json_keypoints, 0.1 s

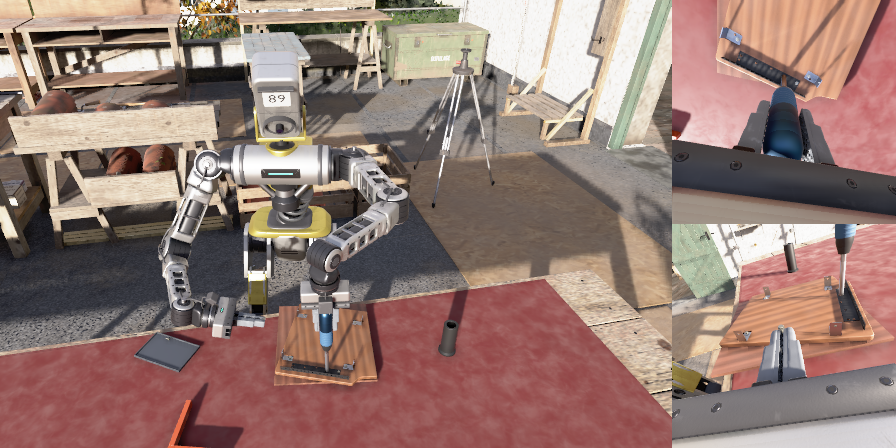R 445 -39 79, -3 98 -19, 100 3 0, 2. L 563 144 183, -1 1 -100, -6 100 1, 32. Base. Camera 1407 168 1005, -85 0 -53, 0 100 0
{"right": {"points": [449.1, -156.3, 102.3, 434.6, -38.9, 79.4, 456.2, -38.2, 79.4]}, "left": {"points": [564.9, 143.0, 303.2, 561.7, 170.5, 183.6, 564.6, 118.2, 182.9]}, "base": [0.0, 0.0, 0.000]}

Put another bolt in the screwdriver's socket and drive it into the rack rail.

{"right": {"points": [448.8, -156.4, 102.4, 435.2, -38.9, 79.5, 455.2, -38.3, 79.4]}, "left": {"points": [563.8, 143.1, 308.2, 561.7, 165.5, 188.4, 564.3, 123.1, 188.0]}}
